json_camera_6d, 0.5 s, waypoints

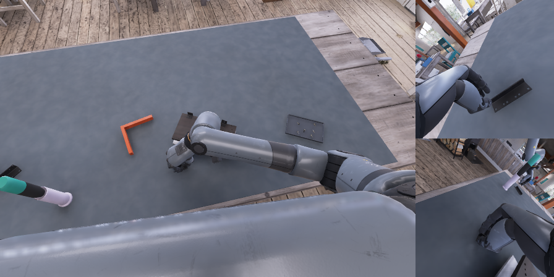R -93 103 703, 0 46 89, -93 33 -17, 6, tips 17 33 124, 24 56 125, 6 56 124, -13 40 67. L -764 152 626, 0 46 89, 82 51 -26, 10, tips 16 -33 124, 25 -60 124, 6 -60 124, -13 -40 66. Base. Camera 689, 0 -46 -89
{"right": {"position": [-0.093, 0.103, 0.703], "rotation": [0.365, 0.829, -0.423, -0.931, 0.325, -0.167], "gripper": 0.006, "thumb": [0.017, 0.033, 0.124], "index": [0.024, 0.056, 0.125], "middle": [0.006, 0.056, 0.124], "ring": [-0.013, 0.040, 0.067]}, "left": {"position": [-0.764, 0.152, 0.626], "rotation": [0.573, -0.730, 0.373, 0.819, 0.510, -0.261], "gripper": 0.010, "thumb": [0.016, -0.033, 0.124], "index": [0.025, -0.060, 0.124], "middle": [0.006, -0.060, 0.124], "ring": [-0.013, -0.040, 0.066]}, "base": [0.000, 0.000, 0.000]}

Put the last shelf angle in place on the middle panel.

{"right": {"position": [-0.093, 0.103, 0.703], "rotation": [0.366, 0.829, -0.424, -0.931, 0.325, -0.167], "gripper": 0.000, "thumb": [0.018, 0.040, 0.122], "index": [0.024, 0.053, 0.123], "middle": [0.006, 0.053, 0.123], "ring": [-0.013, 0.040, 0.064]}, "left": {"position": [-0.764, 0.152, 0.626], "rotation": [0.573, -0.730, 0.373, 0.820, 0.510, -0.261], "gripper": 0.010, "thumb": [0.016, -0.033, 0.124], "index": [0.025, -0.060, 0.124], "middle": [0.006, -0.059, 0.124], "ring": [-0.013, -0.040, 0.067]}, "base": [0.000, 0.000, 0.000]}
